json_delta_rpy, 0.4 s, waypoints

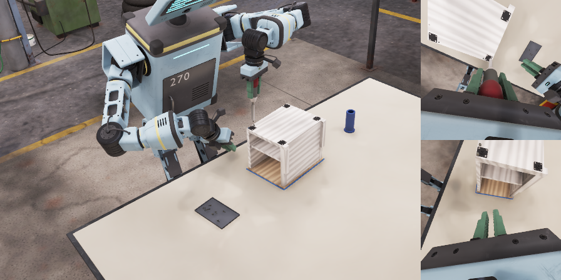R 463 -83 211, 0 58 -81, 87 40 28, 12. L 421 73 366, -2 -7 -100, 27 -96 6, 36. Base. Camera 1652 -916 1272, -69 44 -57, 59 80 -10

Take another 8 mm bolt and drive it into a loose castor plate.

{"right": {"position": {"x": 25.9, "y": -32.7, "z": -53.1}, "rotation": {"roll": -14.9, "pitch": -11.5, "yaw": 28.2}}, "left": {"position": {"x": -3.3, "y": 3.5, "z": -21.7}, "rotation": {"roll": 4.0, "pitch": -0.1, "yaw": -0.5}, "grip": 0.23}, "base": {"forward": 0.0, "left": 0.2, "turn_left": 0.0}}
